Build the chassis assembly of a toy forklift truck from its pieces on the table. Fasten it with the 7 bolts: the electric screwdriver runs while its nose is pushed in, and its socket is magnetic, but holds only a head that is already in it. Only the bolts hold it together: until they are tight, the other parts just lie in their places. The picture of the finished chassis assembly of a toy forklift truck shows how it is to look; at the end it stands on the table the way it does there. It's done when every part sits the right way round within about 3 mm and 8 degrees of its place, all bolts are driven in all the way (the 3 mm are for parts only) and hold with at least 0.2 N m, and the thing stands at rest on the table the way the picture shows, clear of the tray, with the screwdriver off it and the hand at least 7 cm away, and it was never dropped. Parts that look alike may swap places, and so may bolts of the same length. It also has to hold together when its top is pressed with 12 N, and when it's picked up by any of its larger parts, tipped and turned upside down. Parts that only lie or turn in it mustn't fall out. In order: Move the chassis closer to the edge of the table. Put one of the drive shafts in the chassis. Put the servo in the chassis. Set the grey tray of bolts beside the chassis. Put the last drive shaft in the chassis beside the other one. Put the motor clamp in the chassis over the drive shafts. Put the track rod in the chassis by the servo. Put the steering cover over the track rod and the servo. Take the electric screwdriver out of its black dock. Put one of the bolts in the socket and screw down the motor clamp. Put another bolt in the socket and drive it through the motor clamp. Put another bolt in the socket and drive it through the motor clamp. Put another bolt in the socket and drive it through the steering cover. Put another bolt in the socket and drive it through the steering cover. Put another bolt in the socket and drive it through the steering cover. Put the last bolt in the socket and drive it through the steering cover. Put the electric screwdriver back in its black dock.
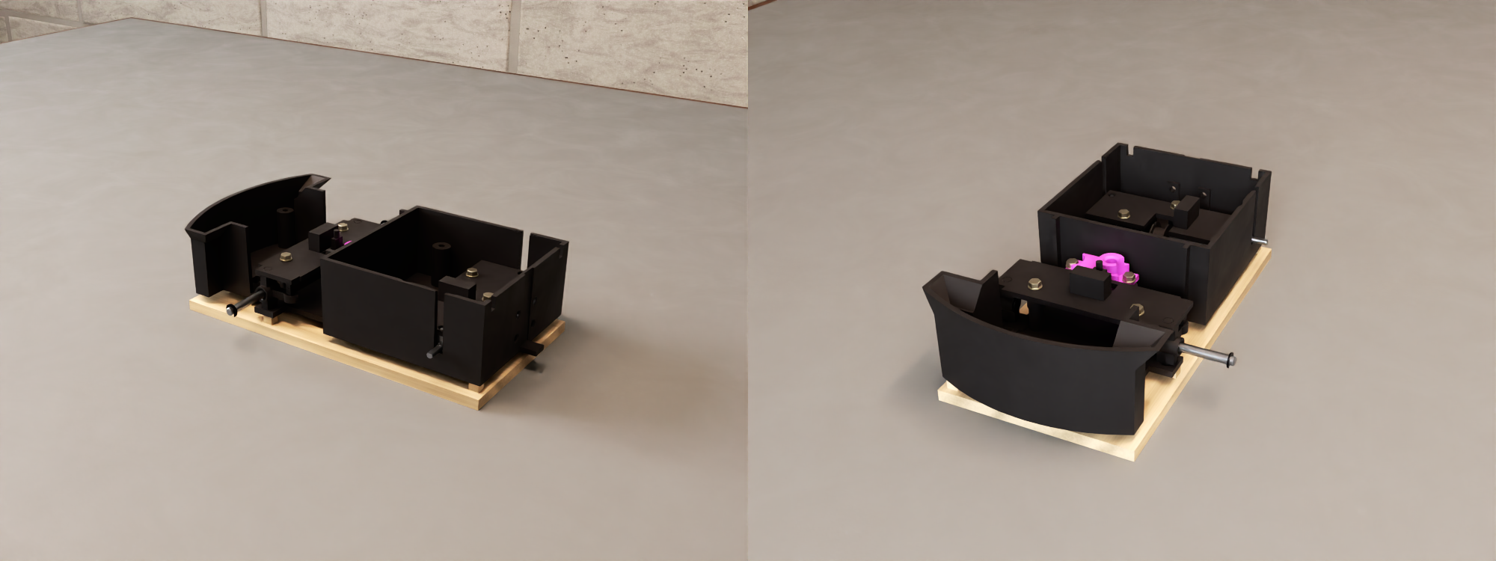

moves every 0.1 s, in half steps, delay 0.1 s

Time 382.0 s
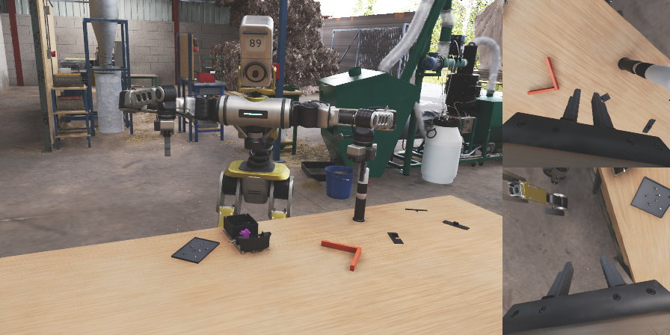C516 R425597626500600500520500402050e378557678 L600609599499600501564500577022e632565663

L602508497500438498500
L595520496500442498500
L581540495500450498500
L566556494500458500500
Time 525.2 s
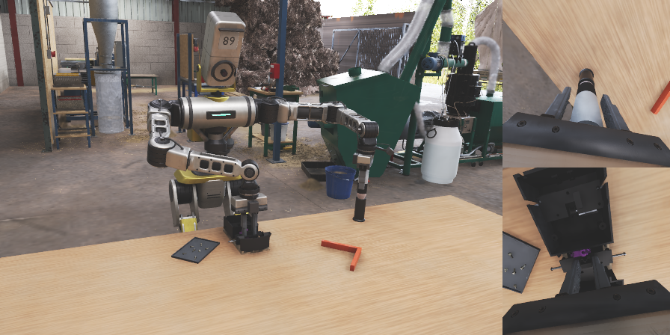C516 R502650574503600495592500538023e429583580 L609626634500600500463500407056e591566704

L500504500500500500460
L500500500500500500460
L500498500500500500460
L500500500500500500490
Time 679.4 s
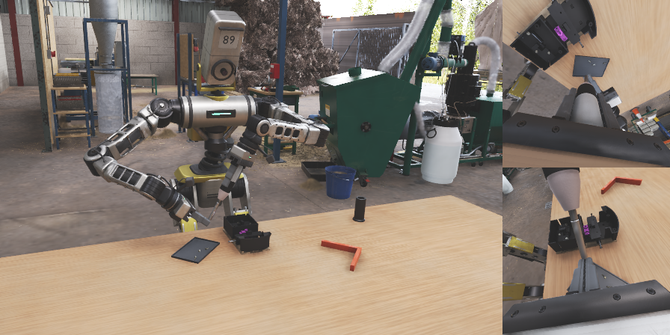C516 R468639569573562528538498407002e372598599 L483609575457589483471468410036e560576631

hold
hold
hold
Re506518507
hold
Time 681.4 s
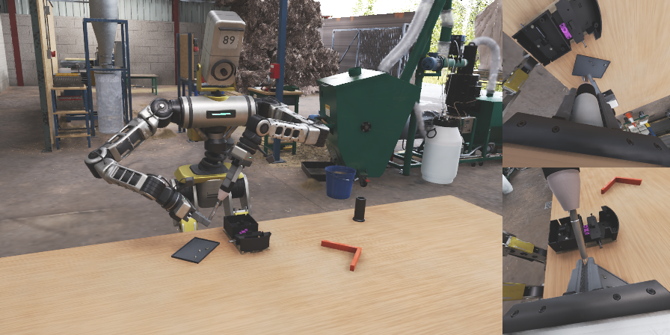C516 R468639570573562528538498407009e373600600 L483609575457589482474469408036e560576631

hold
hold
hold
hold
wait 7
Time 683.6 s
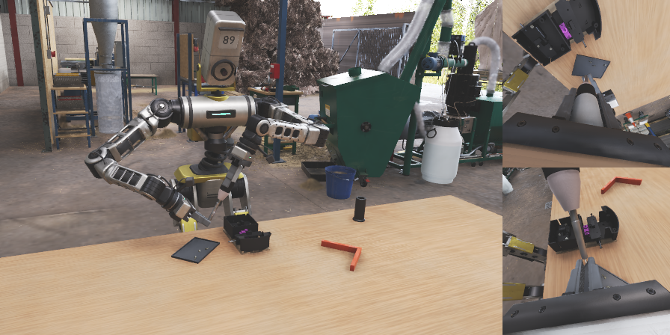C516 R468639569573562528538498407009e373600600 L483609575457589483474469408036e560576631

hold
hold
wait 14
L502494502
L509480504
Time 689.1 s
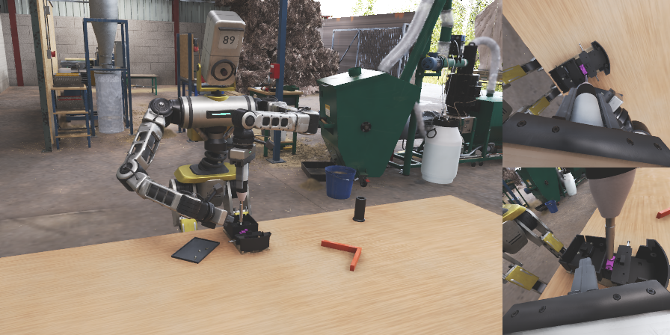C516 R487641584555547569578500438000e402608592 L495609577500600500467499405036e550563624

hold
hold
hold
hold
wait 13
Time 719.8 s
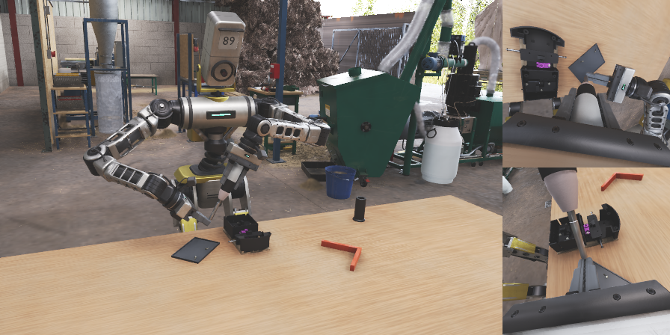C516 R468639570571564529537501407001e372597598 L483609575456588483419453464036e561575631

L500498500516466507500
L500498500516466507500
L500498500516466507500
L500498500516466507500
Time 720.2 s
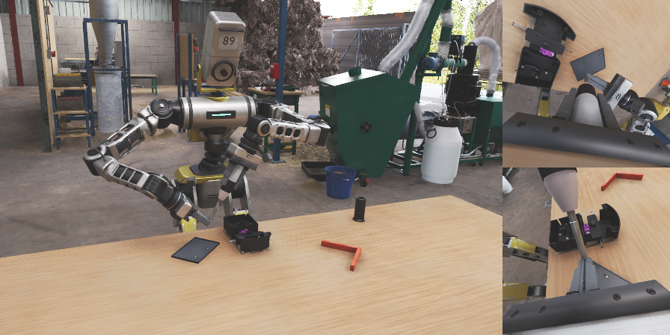C516 R468639570571564529537501407002e372597598 L483609575456588483434456439036e561575631

L502498500516466507500
L502498500516466507500
L502496500515466505500
L500496500515466505500
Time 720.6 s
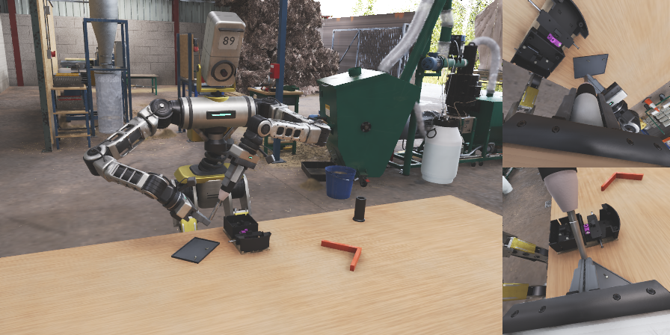C516 R468639570571564529537501407001e372597598 L483609576456588483455462419036e561575631

L500498500515466505500
L502498500513472505500
L502498500507484503500
hold
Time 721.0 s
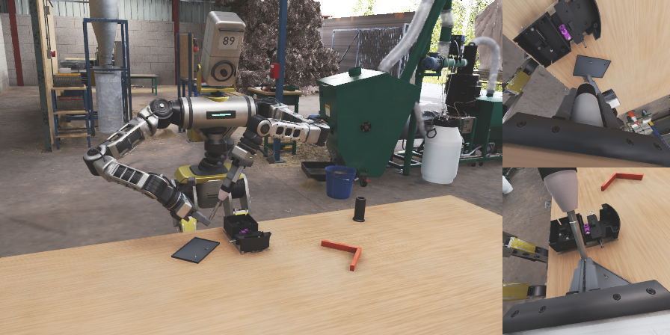C516 R468639570571564529537501407001e372597598 L483609576457589483474470408036e561575631

hold
hold
Re507518513
hold
hold
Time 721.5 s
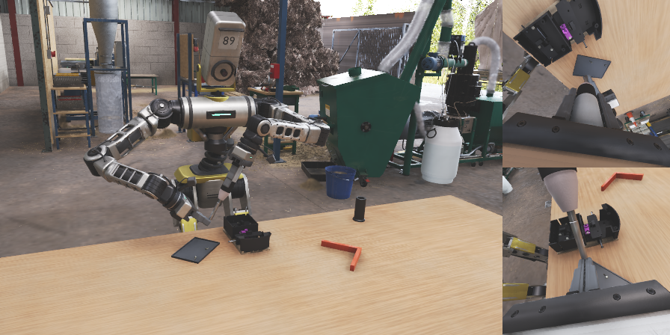C516 R468639570571564529537501407001e373599600 L483609576457589483473470408036e561574631

hold
hold
hold
hold
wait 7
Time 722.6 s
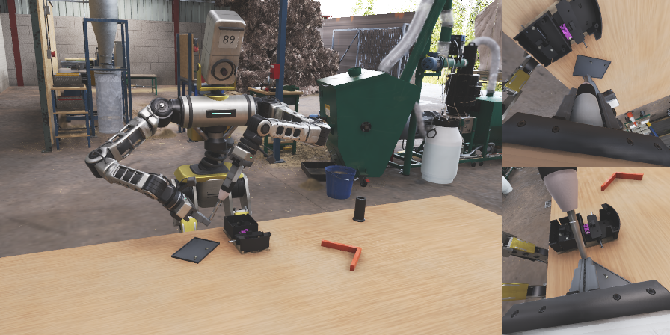C516 R468639570571564529537501407001e373599600 L483609576457589483473470409036e561574631

R500500500500500500514
R500500500500500500509
hold
hold
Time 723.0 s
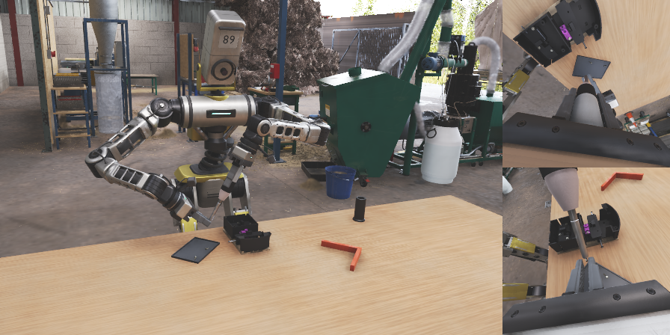C516 R468639570571564529537501407009e373599600 L484609575457589483473469409036e561574631

hold
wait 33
L507486503
L513470505
L522472508503500493500
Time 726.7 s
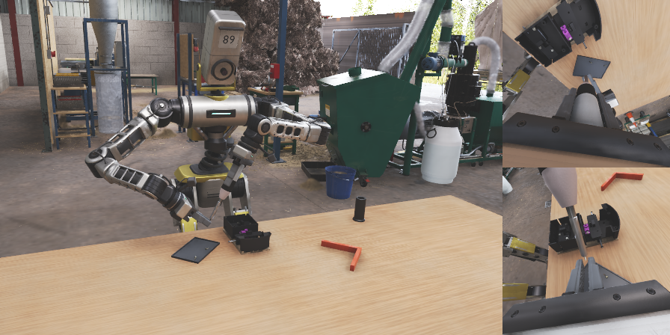C516 R468639570571564529537501407009e373599600 L485605576458589483473470408036e562573632

L530488508506500482500
L535502509511500475500
R500500502500500500491 L536508507511500473500
R513500505500500498500 L536510507510500471500
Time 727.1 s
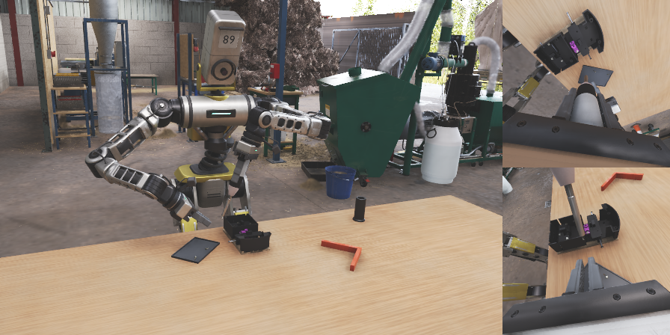C516 R468639570571564529537501407000e373599600 L492606578472596489469481407036e561567630

R531500512503500493500 L537510509510500471500
R554498521505500487500 L534508507511500473500
R569498528506500482500 L532508505511498475500
R576500529506500482500 L524506505508500480500
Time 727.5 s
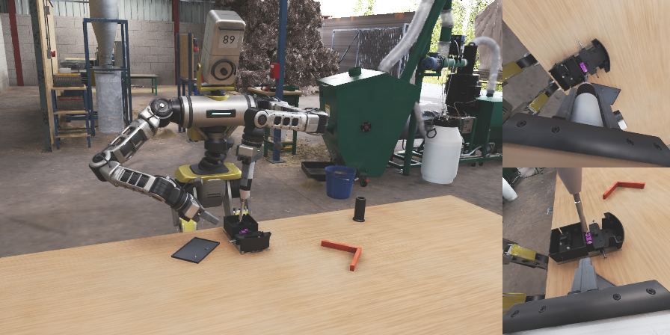C516 R479639574577556531537501407000e378604599 L500608579493600498467495406036e557563628

R571502528506500482500 L517504504505500485500
R554508521503500487500 L509500504502500491500
R532516514502500491500 L504498501
R516512507
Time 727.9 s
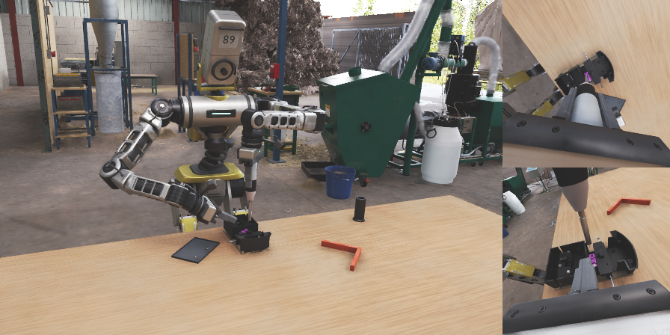C516 R491641579582547533537500407000e386610600 L502609580500600500467500406036e556562627

hold
R500500500
hold
Re501508506
hold
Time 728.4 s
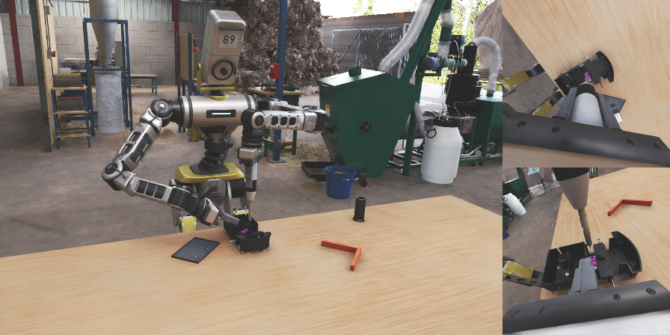C516 R492641579582547533537500407000e386611601 L502609580500600500467500406036e556562627

hold
hold
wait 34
R500502500 L500500500
R500506502 L498510500
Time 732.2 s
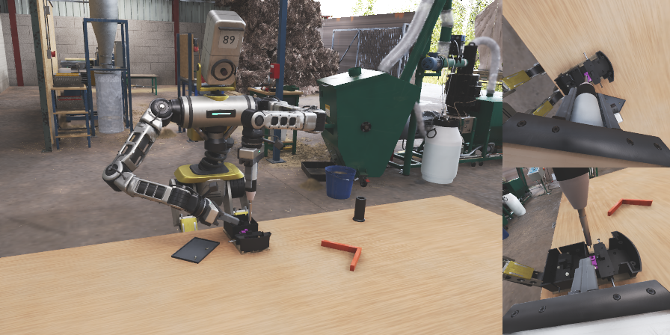C516 R492641579582547533537500407000e387612601 L502609580500600500467500406036e556562627

R503510503500502500500 L498520502
L500524502
L500522502
L500520502
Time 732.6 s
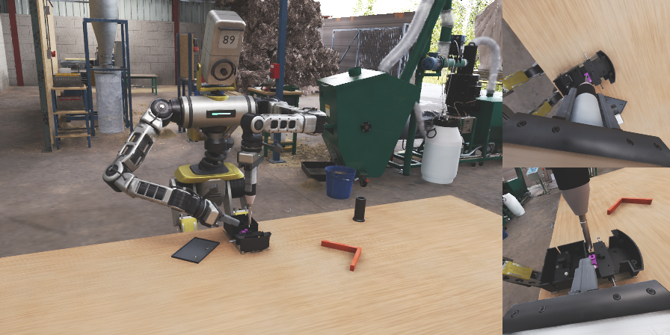C516 R492643580582547532536500407000e387612602 L502614580500600500467500406036e556565627

L500514500
L500506500
L498502500
L498502500
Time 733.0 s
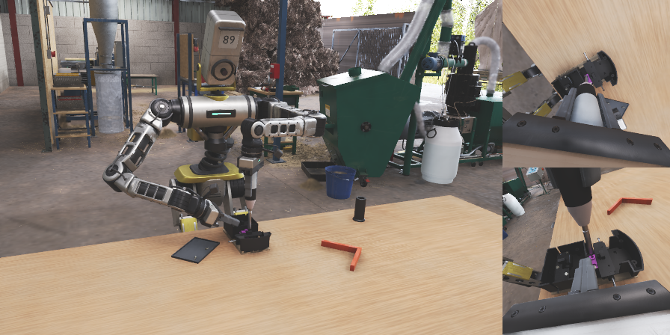C516 R492643580582547532536500407000e387612602 L502617580500600500467500406036e556566628

L500502500
hold
hold
L500498500
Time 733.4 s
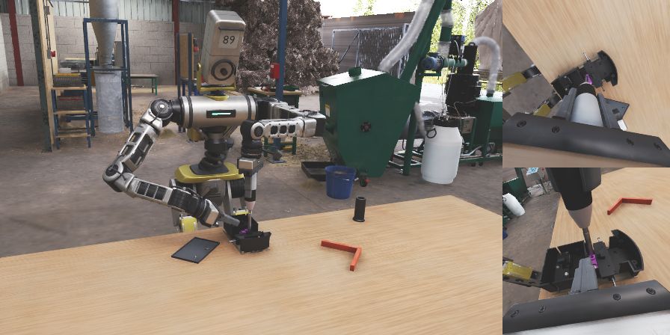C516 R492643580582547532536500407000e387612602 L502618580500600500467500406036e556566627

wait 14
R500502500 L500500500
R500506500 L500504500
R500512500 L500506500
R500514500 L500508500
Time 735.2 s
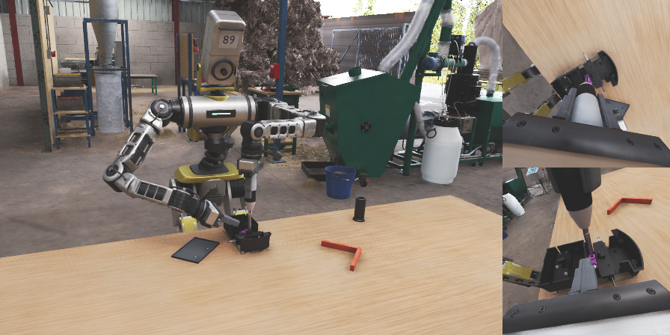C516 R492643579583546532536500407000e387613602 L502619580500600500467500406036e556567628

R498516500 L500510500
L500512500
L500512500
R496518501
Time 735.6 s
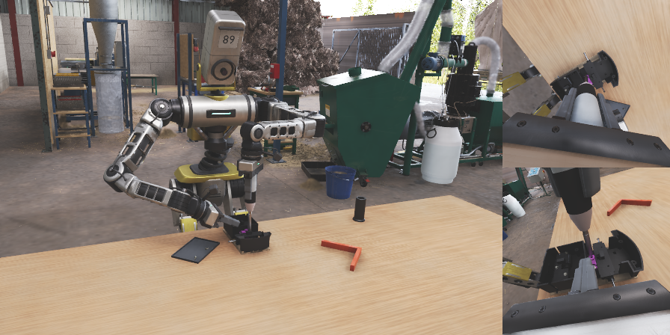C516 R492643579583546532536499407000e387613602 L502619580500600500467500406036e556567628

L500510500
L500512500
hold
hold
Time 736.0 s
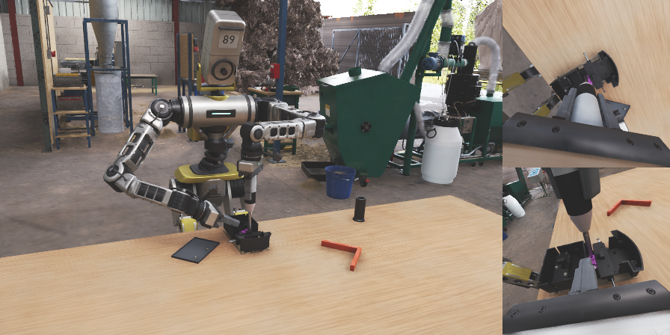C516 R492643579583545532536499407000e387613602 L502620580501600499467500406036e556567628

hold
hold
L500512500
hold
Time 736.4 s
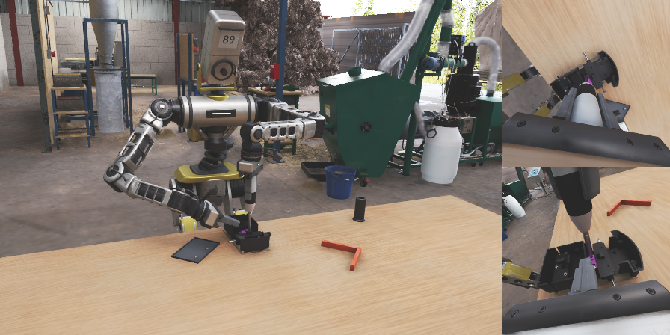C516 R492643579583545532536499407000e387613602 L502620580501600499467500406036e556567628

hold
R498516502
hold
R498518500 L500512500
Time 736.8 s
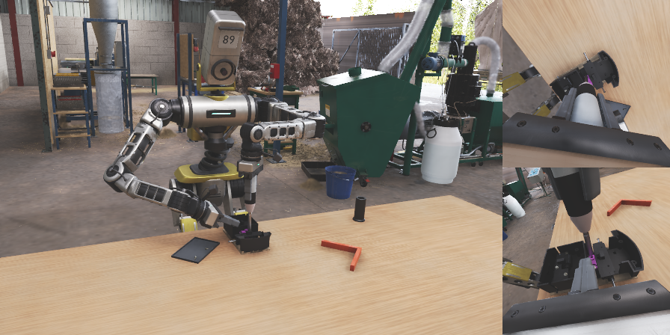C516 R492643579583545532536499407000e387613602 L502620580501600500467500406036e556567628

hold
hold
L500512500
R496516501
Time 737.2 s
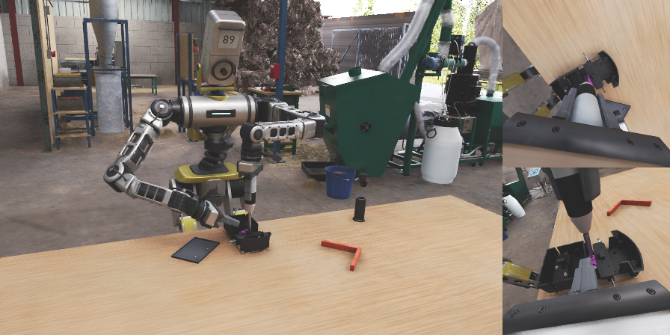C516 R492643579583545532536499407000e387613602 L502620580501600499467500406036e556568628

L500512500
R498518500
L500514500
hold
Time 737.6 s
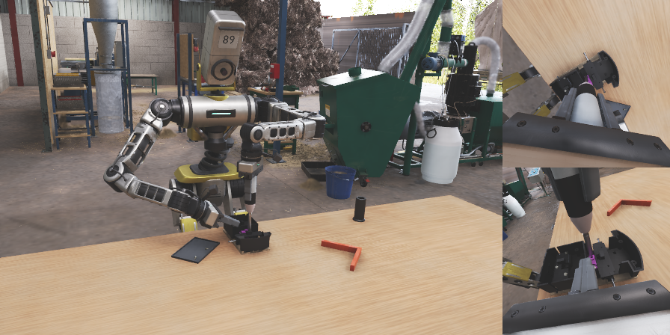C516 R492643579583545532536499407000e387613602 L502620580501600499467500406036e556568628

hold
hold
hold
hold
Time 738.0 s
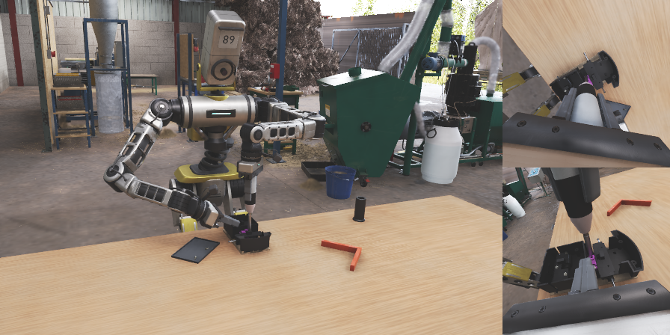C516 R492643579583545532536499407000e387613602 L502620580501600499467500406036e556568628

hold
hold
hold
L500512500
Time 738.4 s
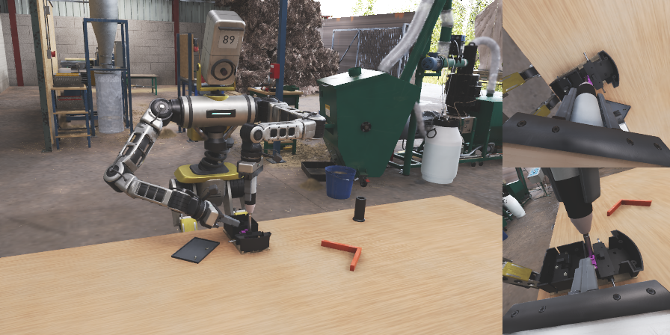C516 R492643579583545532536499407000e387613602 L502621580501600499467500406036e556568628

hold
L500514500
hold
hold
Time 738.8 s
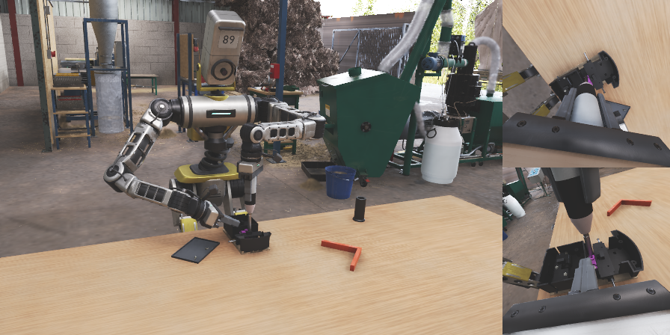C516 R492643579583545532536499407000e387613602 L502621580501600500467500406036e556568628

hold
hold
hold
hold
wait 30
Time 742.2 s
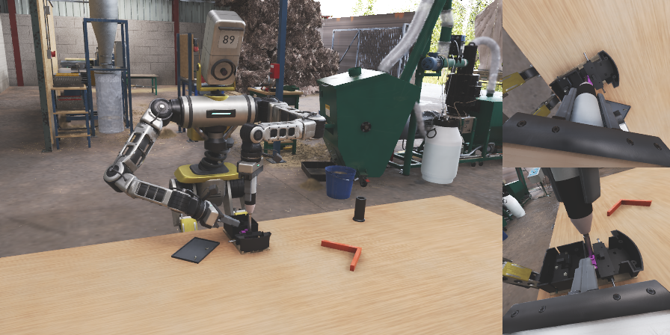C516 R492643579583545532536499407000e387613602 L502621580501600499467500406036e556568628

hold
hold
L500510500
L500498500
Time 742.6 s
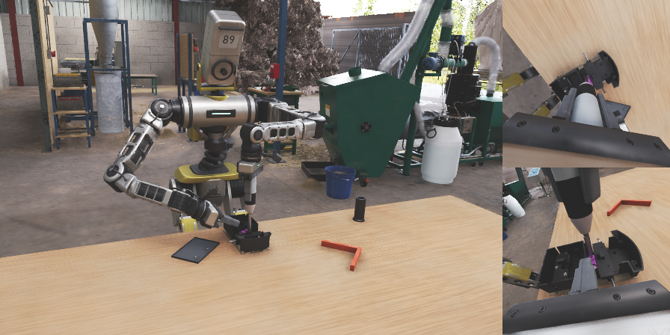C516 R492643579583545532536499407000e387613602 L502620580501600500467500406036e556568628

L500482500
L500468500
L498450500
R497518503 L498440498
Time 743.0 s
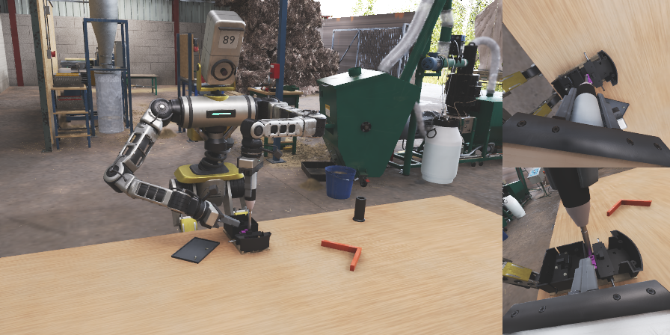C516 R493643579583545532536499407000e387613602 L502612580500600500467500406036e556565627

R494514501 L497440497498506502500
R485500499 L496460501496524509500
R476486493495498507514 L495480505493544516500
R468482474479490515511 L496486509488556519500
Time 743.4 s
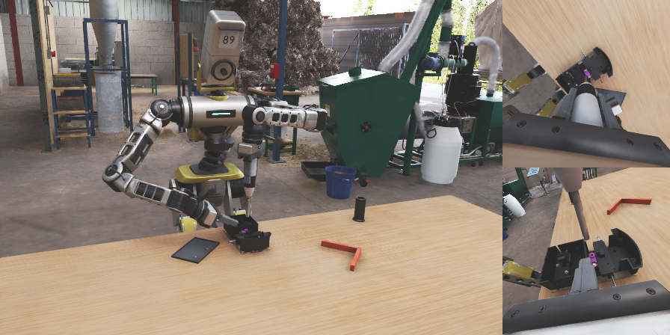C516 R490642579582548532537499407014e385611602 L501605581493600497451494413036e558562629

R462490457462482522500 L494486511484560520500
R459500450453474528500 L494488509481560518500
R458506448452470533500 L494490509479558519500
R458508446452468535500 L492488510477558517500
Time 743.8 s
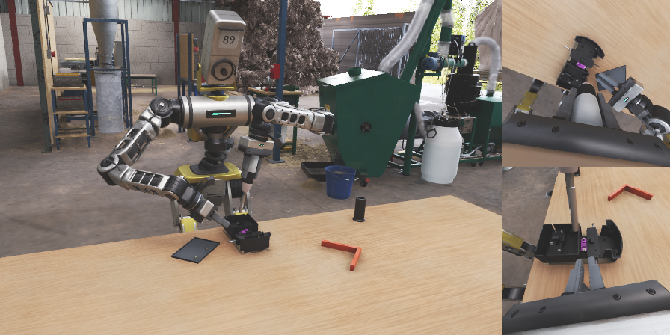C516 R481641568565572525555480419011e385602594 L500603583476597490420474445036e566566634

R457508444455464536500 L491486508475556516500
R453506445459460537500 L493486508474552514500
R451506445463460539500 L495488507476544511500
R454506446468458540500 L497490505479532509500
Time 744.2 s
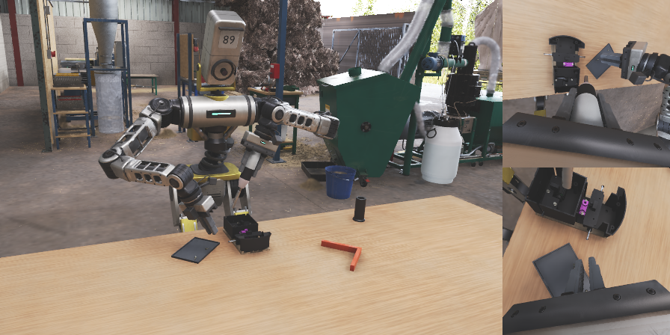C516 R470643554532594512584478451011e390594587 L498600585460590484410458489036e571570640

R456506446471458539500 L498494502487522507500
R459510452475460538500 L498496502495512503500
R465516458481464535500
R475522471489474525500 L500498500
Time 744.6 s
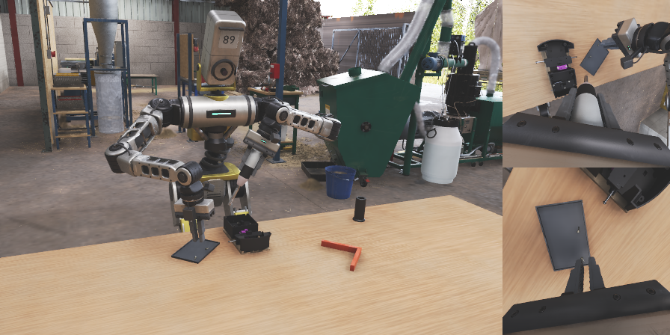C516 R461646544503600501598497480011e397589582 L498599585457589484410456498036e572571641

R486522483493486514500
R494514493497494507500
hold
hold
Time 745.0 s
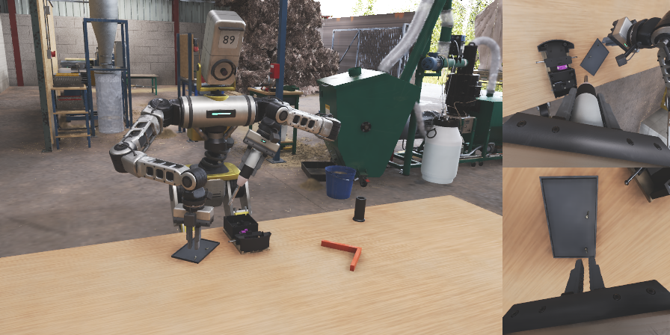C516 R460648543499600499599501484011e400589582 L498599585457589484410456498036e572571641

hold
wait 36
R502512508500496500500
R504528518500492498500
R504538520502490498500
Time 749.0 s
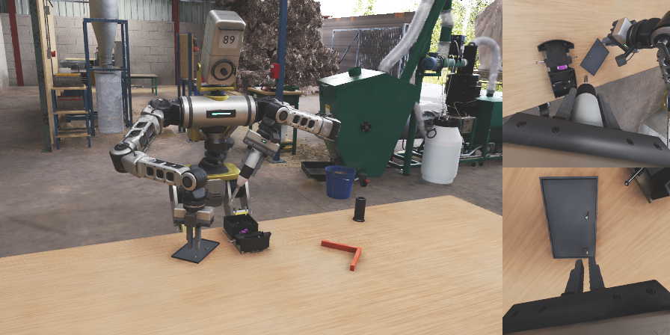C516 R460650544499600499599501486011e399590582 L498599585457589484410456498036e572571641

R505536515502492498500
R504530509500494500500
R501524504
R500516502
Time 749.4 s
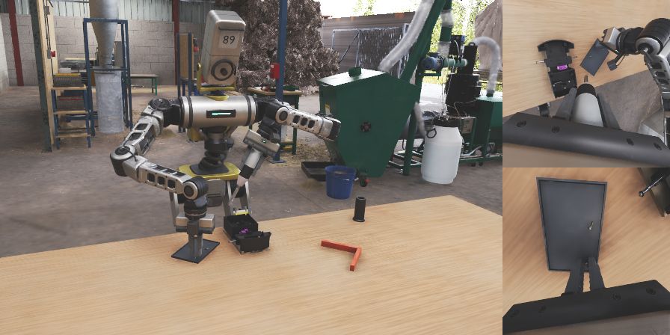C516 R461657547500600500600500491011e400593584 L498599585457589484410456498036e572571641

R500506502500500500489
hold
R500502500
hold
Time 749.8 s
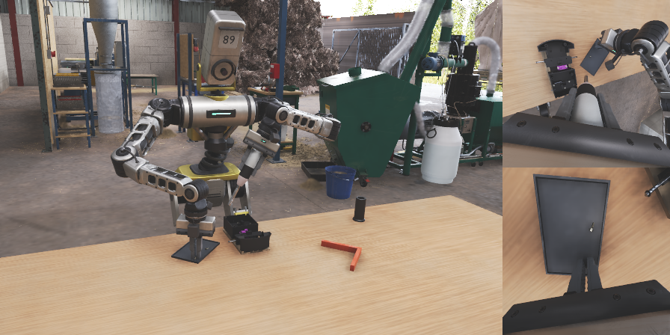C516 R461658547500600500600500492006e400593584 L498599585457589484410456498036e572571641

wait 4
R500502502
R498500509
R497498517
R498498519
R497500517
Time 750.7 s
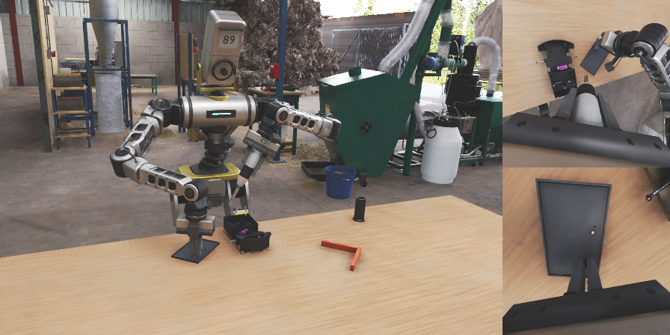C516 R461658550500600500600500492006e398593584 L498599585457589484410456498036e572571641

hold
R498500502500500500515
R500500500500500500505
hold
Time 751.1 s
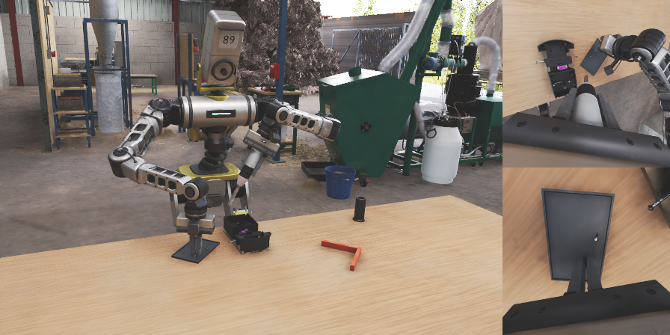C516 R460658551500600500600500491014e397593584 L498599585457589484410456498036e572571641

hold
R500496500
R501480494
R499464486
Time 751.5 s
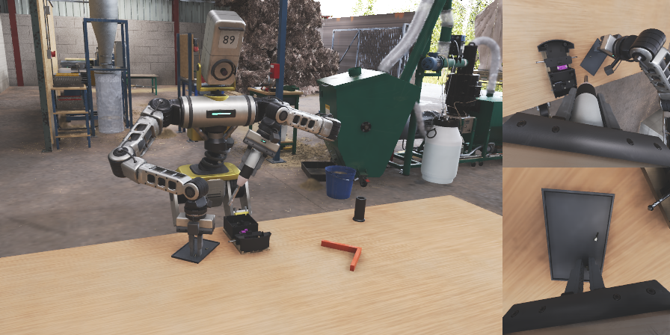C516 R461658551500600500600500492011e397593584 L498599585457589484410456498036e572571641

R498462480500500500503
R497472478
R499486484500500500496
hold
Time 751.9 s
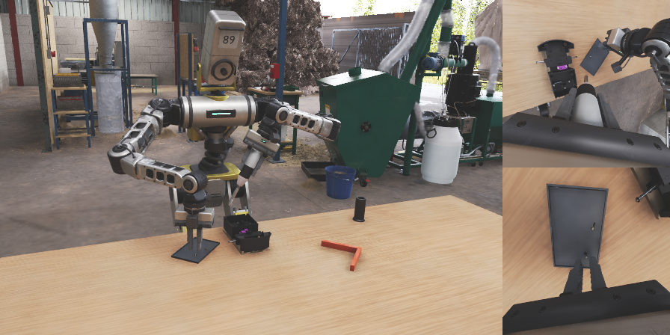C516 R460651546500600500600500491014e398590583 L498599585457589484410456498036e572571641

hold
hold
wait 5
Re498478492
hold
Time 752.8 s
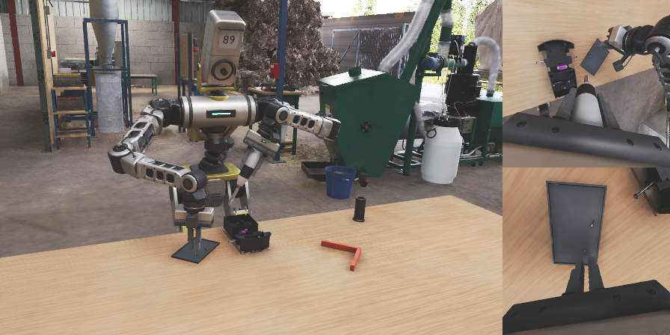C516 R460651546500600500600500492010e398588582 L498599585457589484410456498036e572571641

hold
hold
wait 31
R500500500500500500503
R500508500500500500503
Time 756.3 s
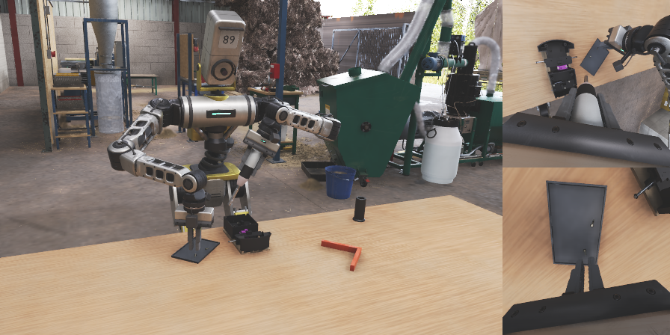C516 R460651546500600500600500491013e398587582 L498599585457589484410456498036e572571641

R500522502502502500496
R500528502
R500526502
R500522500
